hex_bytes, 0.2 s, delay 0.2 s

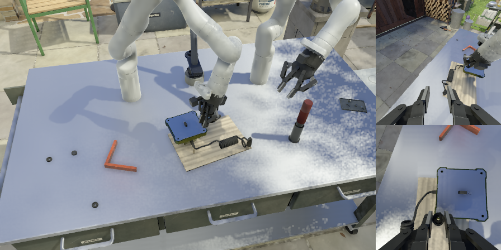R 67 903 843, -25 96 -15, -44 2 90, 22. L 347 729 829, -58 68 -45, -67 -7 74, 33. Camera 1064, 0 74 67, 100 0 0

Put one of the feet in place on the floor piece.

7DB80085B7FE81580BD497F57F980081B7F98149C2
